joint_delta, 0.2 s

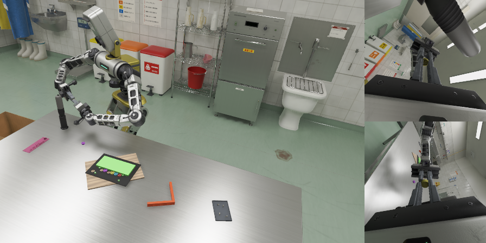R joints 46 57 -70 119 -37 31 16, 342 -19 172, 0 99 -14, 20 14 97, 17. L joints 34 51 -65 111 -14 39 5, 343 14 168, 0 -99 14, 48 12 87, 13. Torso joints 362. Base. Camera 902 1476 986, -62 -57 -53, -71 70 9

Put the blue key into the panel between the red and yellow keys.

R500500500500500500500492 L502497498499499496502500 B500500500
